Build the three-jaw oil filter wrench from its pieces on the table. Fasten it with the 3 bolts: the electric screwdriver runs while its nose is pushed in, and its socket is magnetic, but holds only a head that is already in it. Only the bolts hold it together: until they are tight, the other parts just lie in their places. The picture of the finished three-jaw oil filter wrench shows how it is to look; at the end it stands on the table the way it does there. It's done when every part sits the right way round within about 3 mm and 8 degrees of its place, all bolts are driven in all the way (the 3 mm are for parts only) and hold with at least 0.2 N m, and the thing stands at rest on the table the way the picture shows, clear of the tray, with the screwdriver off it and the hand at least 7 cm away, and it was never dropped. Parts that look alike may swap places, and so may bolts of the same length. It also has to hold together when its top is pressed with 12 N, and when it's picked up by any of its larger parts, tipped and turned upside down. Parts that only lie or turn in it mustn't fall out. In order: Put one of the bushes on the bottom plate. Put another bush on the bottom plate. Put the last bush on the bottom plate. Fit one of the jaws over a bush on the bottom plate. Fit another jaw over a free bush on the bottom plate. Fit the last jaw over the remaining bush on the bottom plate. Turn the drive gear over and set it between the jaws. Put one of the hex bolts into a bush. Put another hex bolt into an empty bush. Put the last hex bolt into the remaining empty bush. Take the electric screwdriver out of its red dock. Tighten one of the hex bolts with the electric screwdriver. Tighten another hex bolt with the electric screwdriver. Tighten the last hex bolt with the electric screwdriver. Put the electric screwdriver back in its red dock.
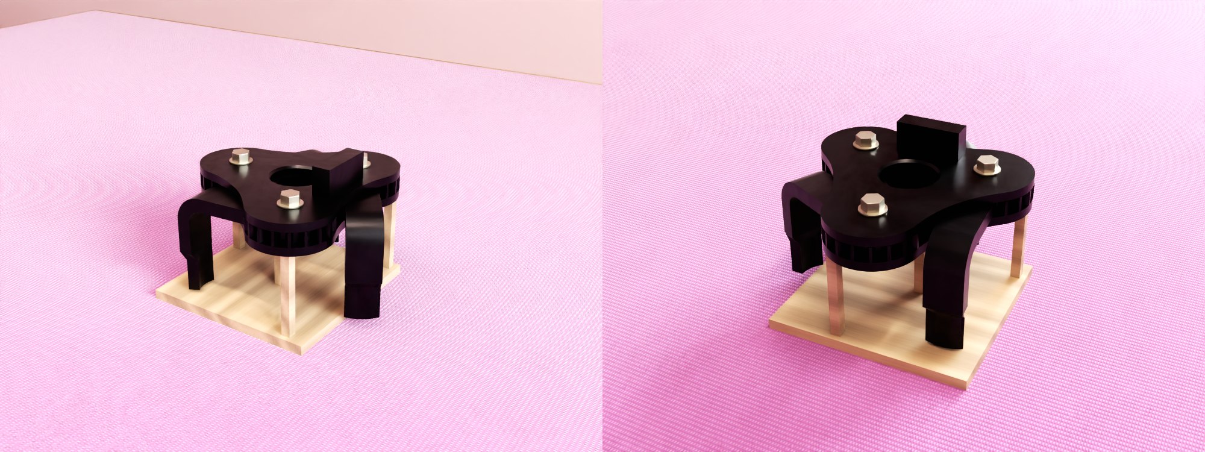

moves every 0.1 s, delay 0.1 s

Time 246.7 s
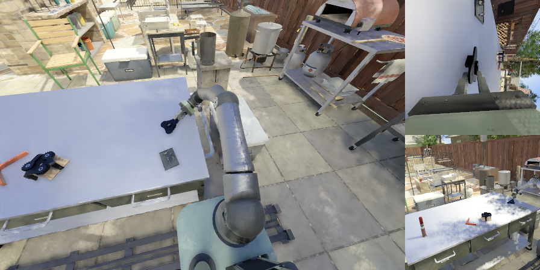C552 R454653402430545444464411473021e522585358 E487552

R497495498
R497496498500500500497
R498497498
R499498499500500500488
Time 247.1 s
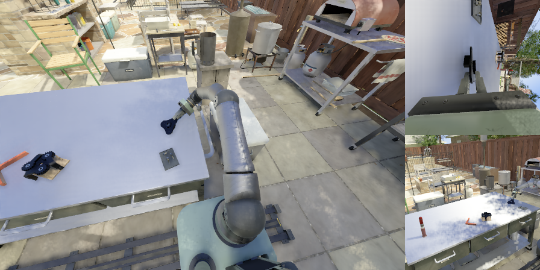C552 R453651401430545444464411473012e521584358 E487552

R500500500
R500501501
hold
R500501500
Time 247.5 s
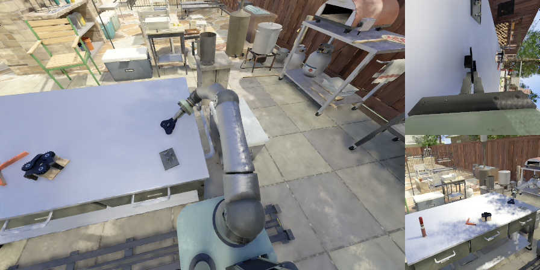C552 R453651401430545444464411473005e521584358 E487552

hold
hold
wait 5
R499499499502500498500
R497498498504500496500
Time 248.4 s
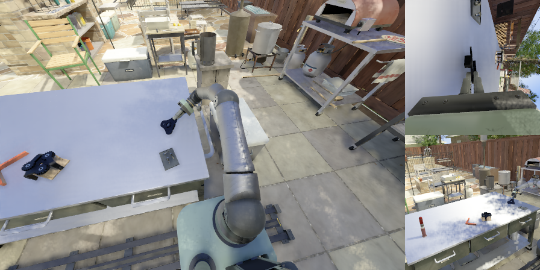C552 R453651401430545444464410473005e521584358 E487552

R495495496507500491500
R492492494511500486500
R488489491515499482500
R486488489516499479500
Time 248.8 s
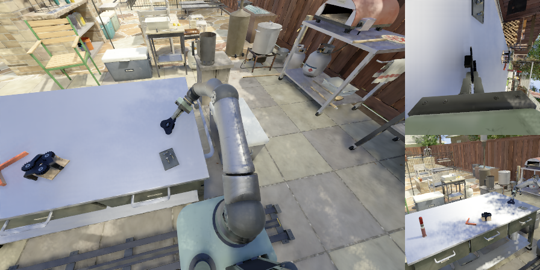C552 R451648400438561451451421463005e515570351 E487552

R485490488517500478500
R483491487517500478500
R482494487517499477500
R482496486516499478500
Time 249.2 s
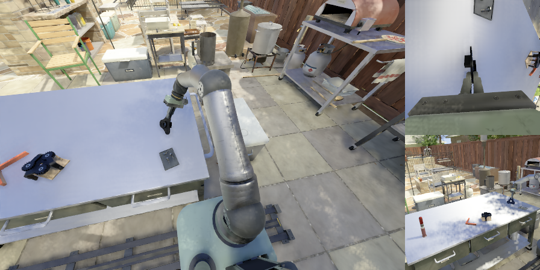C552 R445642395463588471430453446004e502553336 E487552

R484498486515499480500
R485499487514499481500
R490496491511500484500
R496491496508500489500
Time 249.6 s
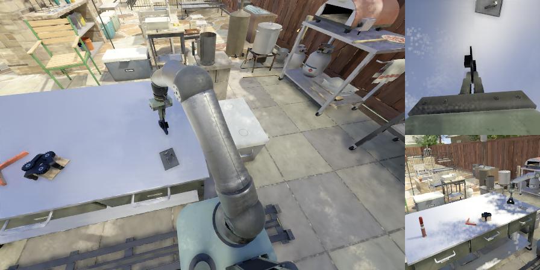C552 R438640390492599493422490439004e489547323 E487552

R506487505504500494500
R515487514501500497500
R525492523498500499500
R530496528498499499500e508509516
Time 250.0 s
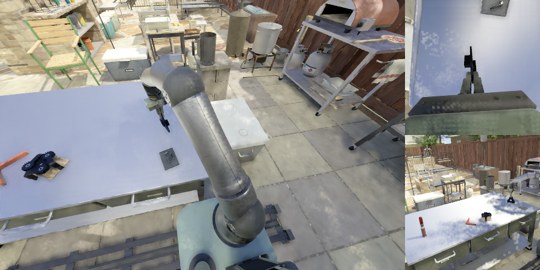C552 R442635393501600498421499438005e489548324 E487552

R529500527498499499500
R523504520
R514508512501500498500
R503509503503500496500
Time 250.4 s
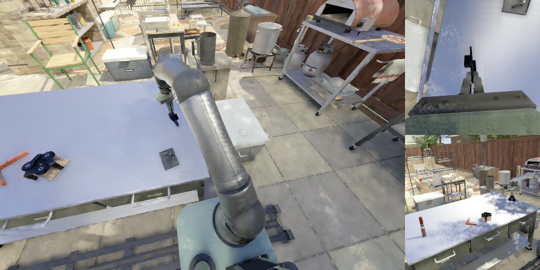C552 R454637404502600495422499438005e492551329 E487552

R495509496506500491500
R491508492510500487500
R487508489513500483500
R486510489513500481500
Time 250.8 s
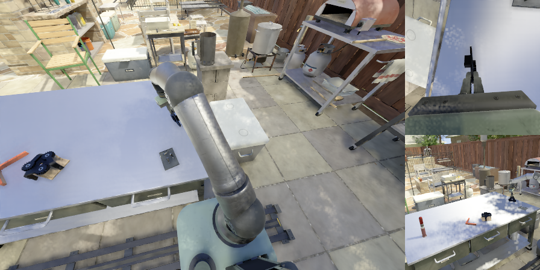C552 R451640402518598508423519439005e481551322 E487552

R486512489514500481500
R488515490514500481500
R490516491513500481500
R491517491513500481500
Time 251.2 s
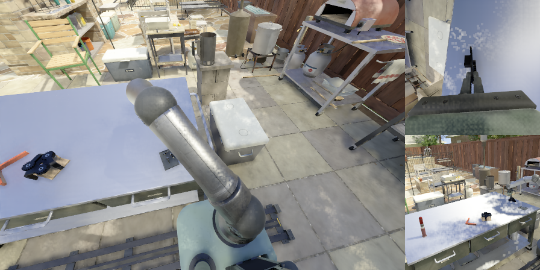C552 R445643397546584530434555448005e465558311 E487552

R492518492514500480500
R491518492514500480500
R491518493513500482500
R493516493511500484500
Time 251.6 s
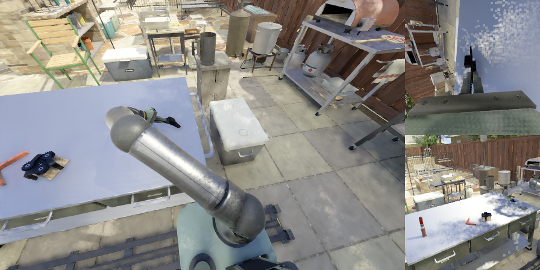C552 R441649394568556547456583465004e449575303 E487552

R495513495508500488500
R497509497505500492500
R498505498502500496500
R499502498500500499500
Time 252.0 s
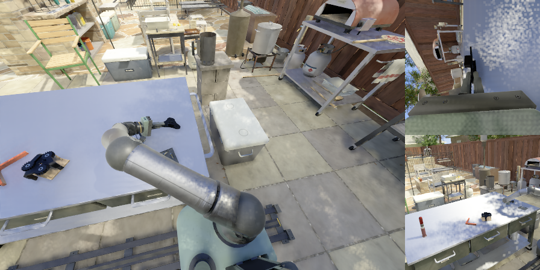C552 R439654392576537554471593477005e444586300 E487552

R499501499
hold
hold
R500501499499500500515
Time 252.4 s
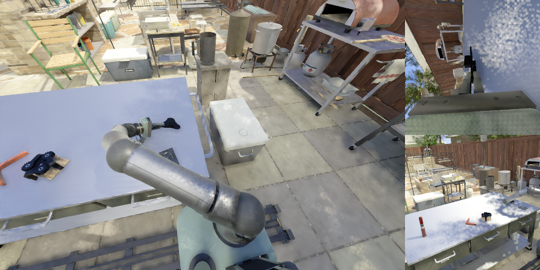C552 R439654392576536554471593478005e444586300 E487552

R500501499499500501509
hold
R500500500499500500500
R500500500499500500511
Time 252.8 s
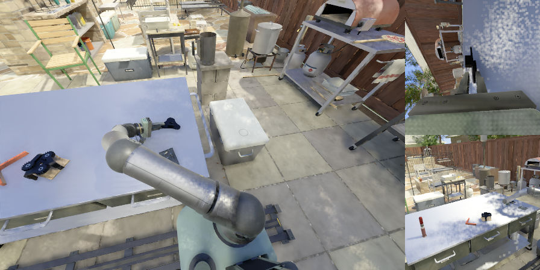C552 R439654392576537554471593477014e444586300 E487552

hold
hold
hold
R500500500500500500511
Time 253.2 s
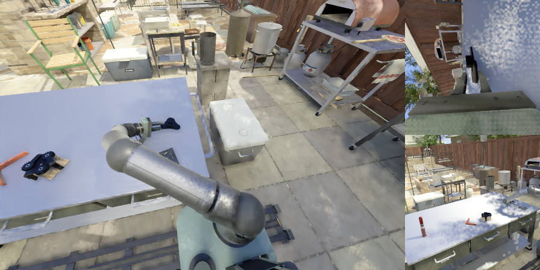C552 R439654392576537554471593476025e444586300 E487552

hold
R500500500500500500510
hold
R500500500500500500506
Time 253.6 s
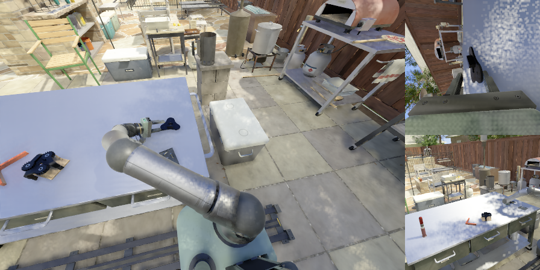C552 R439654392576538554471593476046e444586300 E487552

R499500499
R498501497
R496501496
R493501495
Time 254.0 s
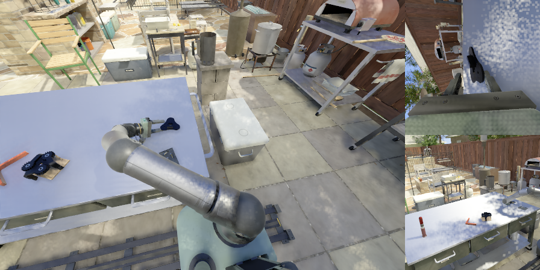C552 R438654391576537554471593477052e444586300 E487552

R490501494
R489501493
R489501492
R490501491
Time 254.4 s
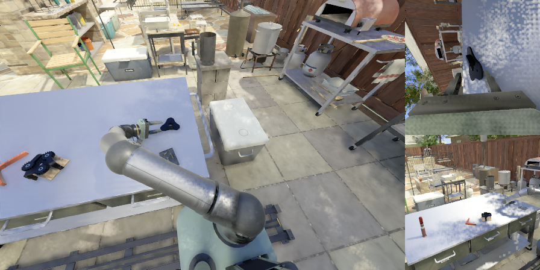C552 R435654389576537554471593477052e443588298 E487552

R494501494
hold
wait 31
R500500500
R500495500
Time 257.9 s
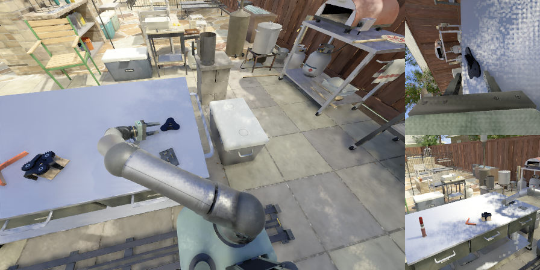C552 R433654387576537554471593477052e442588298 E487552

R501488501499500500500
R503480501498499500500
R504478501494498502478
R505481501488496504500
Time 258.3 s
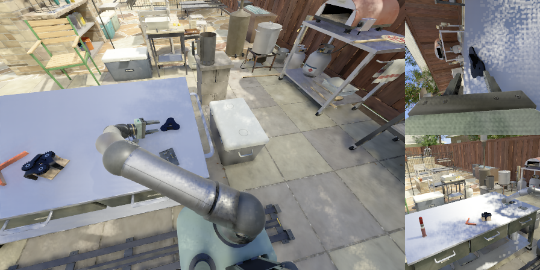C552 R433648387575539554471592474052e445581297 E487552

R508488502483494505500
R510495501478491507500
R510499501475489508500
R510500502474487509500
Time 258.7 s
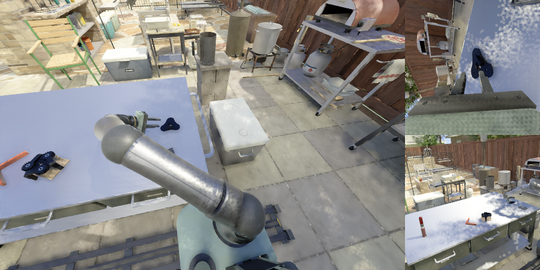C552 R437644387565560547468577445030e455564302 E487552

R510501503475486510500
R511501503477485511500
R510500502478484512500
R510499502478483513500
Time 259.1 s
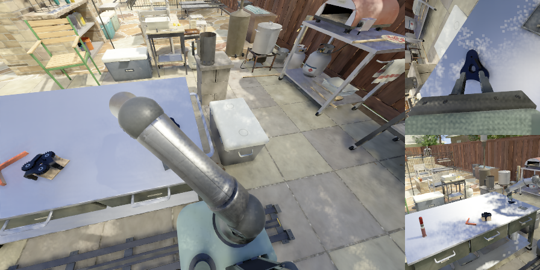C552 R441644388545583532475547415030e470552310 E487552

R510498502479482513500
R509498501481481514500
R508499501483481515500
R507501502486482515500
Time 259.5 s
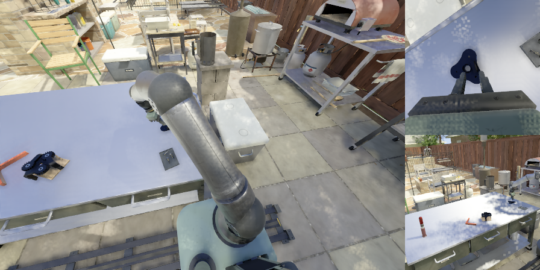C552 R445643389519597513495515401030e487545319 E487552

R506505502489485513500
R504511501492490509500
R502515500495494505500
R501513499e499504505
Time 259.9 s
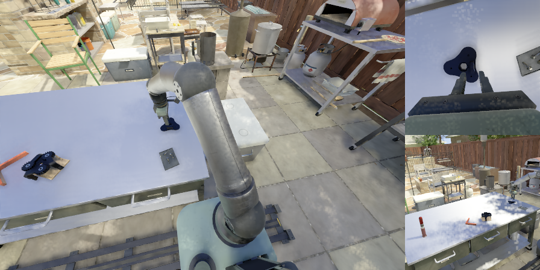C552 R447646389501600500513500401030e495546326 E487552

R501509499
R500505500500500500500
hold
hold
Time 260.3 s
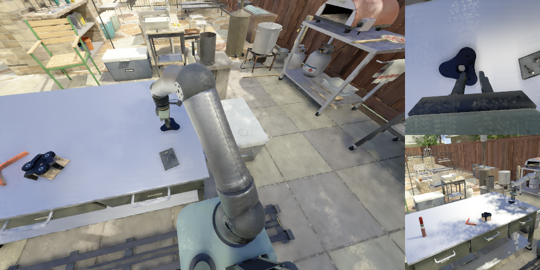C552 R448650389500600499514499401030e494547326 E487552

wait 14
R500501500
R500503500
R500506501
R501509501500501500500
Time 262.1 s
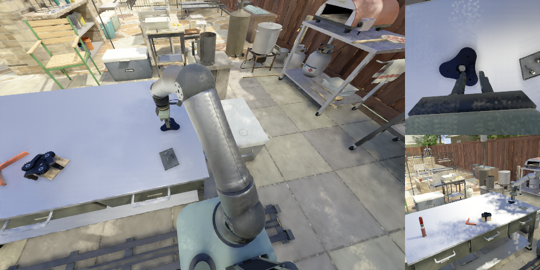C552 R448651389500600499514499401030e494547327 E487552

R501512501
R500513501
R500511501
R501509501
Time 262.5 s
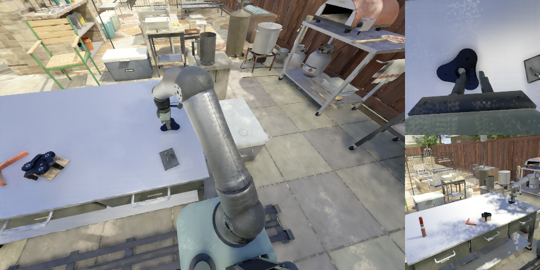C552 R448656390500600499513499401030e493549328 E487552

R501507501
R500505500
R499502500
hold
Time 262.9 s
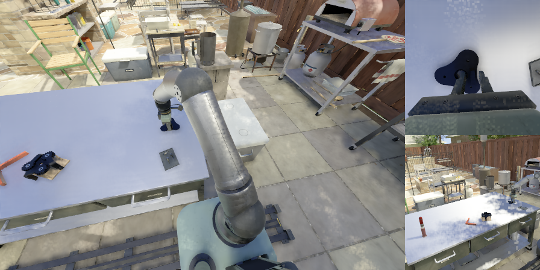C552 R448659390500600499513499401030e493550329 E487552

hold
R500500500500500500469
hold
hold
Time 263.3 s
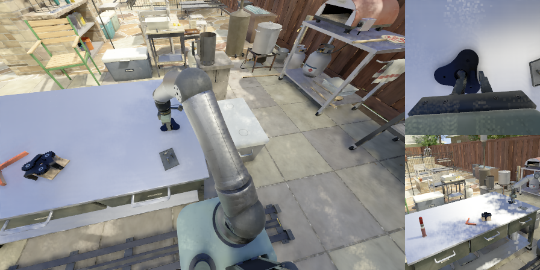C552 R448659390500600499513499401010e493551329 E487552

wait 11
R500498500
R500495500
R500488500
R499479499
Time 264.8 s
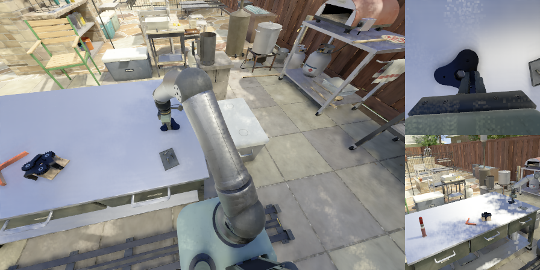C552 R448658390501600499513499401011e493550328 E487552

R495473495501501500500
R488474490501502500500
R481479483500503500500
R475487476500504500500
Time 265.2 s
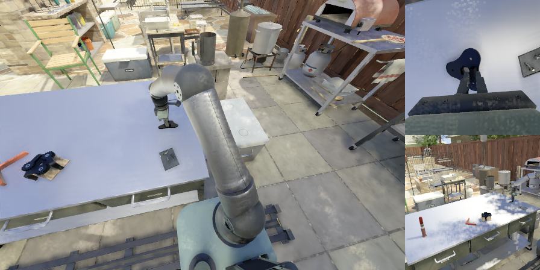C552 R444647387500600500511500401015e493545323 E487552

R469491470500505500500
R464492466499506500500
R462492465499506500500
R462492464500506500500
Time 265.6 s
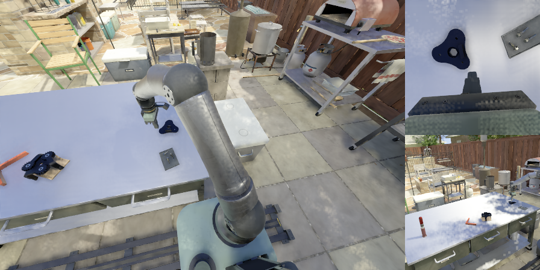C552 R430643373500600499503499400000e487543316 E487552

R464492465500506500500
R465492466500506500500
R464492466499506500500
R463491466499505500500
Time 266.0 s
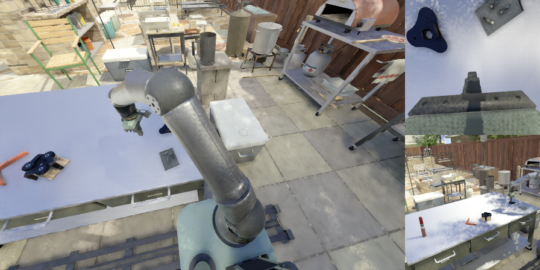C552 R414639357501600500494500400000e480543309 E487552

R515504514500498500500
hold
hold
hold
